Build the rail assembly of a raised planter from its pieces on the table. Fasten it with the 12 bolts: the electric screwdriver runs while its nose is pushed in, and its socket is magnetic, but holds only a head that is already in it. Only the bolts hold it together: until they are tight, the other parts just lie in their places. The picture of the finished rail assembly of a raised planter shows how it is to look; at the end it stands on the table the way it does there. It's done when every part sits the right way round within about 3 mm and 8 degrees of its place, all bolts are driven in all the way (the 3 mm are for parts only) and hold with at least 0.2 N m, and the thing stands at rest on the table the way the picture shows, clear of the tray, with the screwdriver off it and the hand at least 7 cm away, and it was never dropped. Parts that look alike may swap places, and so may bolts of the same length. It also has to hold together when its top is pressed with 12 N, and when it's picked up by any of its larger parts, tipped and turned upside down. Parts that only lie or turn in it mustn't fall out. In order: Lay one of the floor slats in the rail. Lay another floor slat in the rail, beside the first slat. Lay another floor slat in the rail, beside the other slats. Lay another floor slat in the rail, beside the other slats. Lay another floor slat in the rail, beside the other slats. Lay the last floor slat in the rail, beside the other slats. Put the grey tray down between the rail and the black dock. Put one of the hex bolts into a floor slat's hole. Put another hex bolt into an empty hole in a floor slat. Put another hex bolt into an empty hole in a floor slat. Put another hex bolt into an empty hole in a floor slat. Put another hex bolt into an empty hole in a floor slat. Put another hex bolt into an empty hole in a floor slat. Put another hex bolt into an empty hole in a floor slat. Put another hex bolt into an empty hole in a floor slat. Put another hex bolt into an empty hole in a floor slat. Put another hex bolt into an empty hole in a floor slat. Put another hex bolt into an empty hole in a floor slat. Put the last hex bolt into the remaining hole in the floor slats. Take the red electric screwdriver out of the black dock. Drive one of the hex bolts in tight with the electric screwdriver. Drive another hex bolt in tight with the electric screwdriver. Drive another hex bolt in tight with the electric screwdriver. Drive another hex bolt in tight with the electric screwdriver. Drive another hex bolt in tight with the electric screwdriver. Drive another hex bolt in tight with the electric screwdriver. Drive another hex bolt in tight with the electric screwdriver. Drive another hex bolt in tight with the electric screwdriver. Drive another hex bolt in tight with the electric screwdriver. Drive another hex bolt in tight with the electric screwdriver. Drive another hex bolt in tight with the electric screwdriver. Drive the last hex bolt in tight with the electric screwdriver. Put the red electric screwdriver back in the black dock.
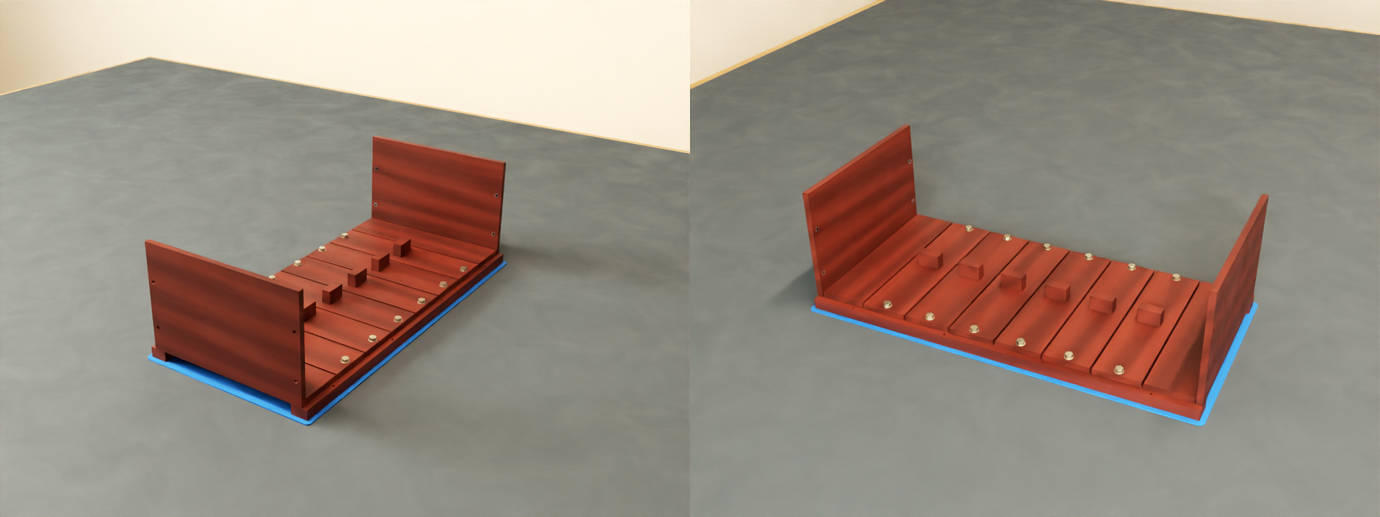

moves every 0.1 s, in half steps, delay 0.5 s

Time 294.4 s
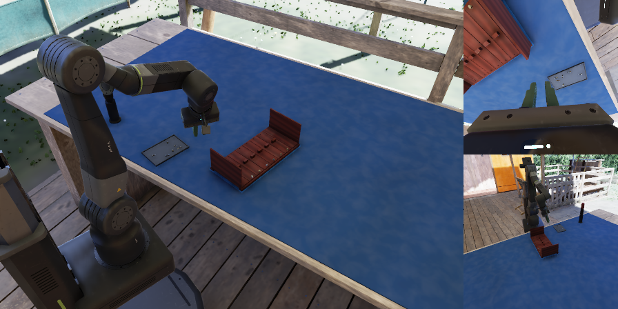C543 R466706496489593536405500469017e413601425

R479564510520500508500
R489558506514500505500
R496548502510500504500
R497530497
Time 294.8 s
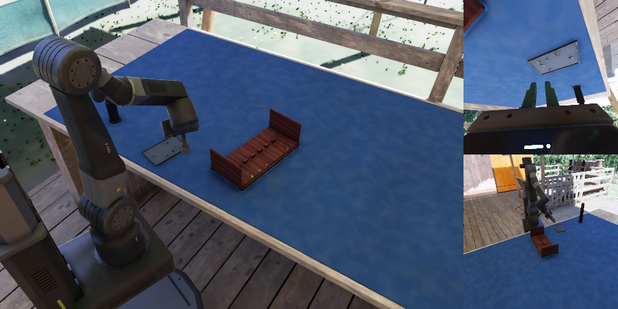C543 R448715505480576562405500468017e414601425

R500512497
hold
hold
hold
